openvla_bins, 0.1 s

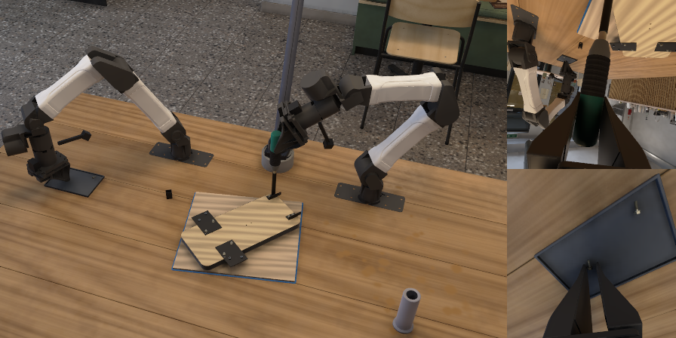R -559 23 1727, -1 76 64, 77 42 -48, 13. L 64 -59 1541, -85 44 28, 9 65 -75, 30. Camera 1150, 1 -77 -64

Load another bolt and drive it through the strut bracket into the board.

128 128 128 128 128 128 24 128 128 128 128 128 128 67
